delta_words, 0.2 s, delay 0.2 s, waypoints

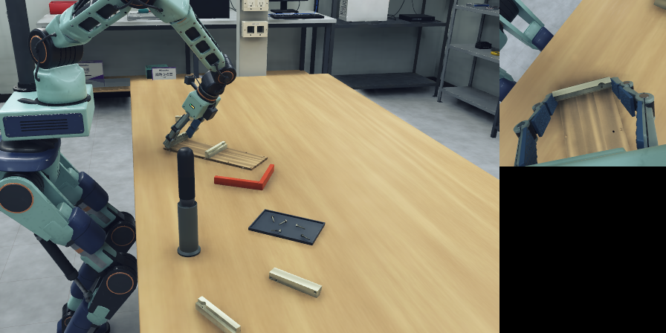R -210 541 1470, -49 83 27, 49 1 87, 100. Base. Camera 1330, 1 40 92, 100 -2 0

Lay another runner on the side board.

R down 5 tipaway 0 close 8 B500500500
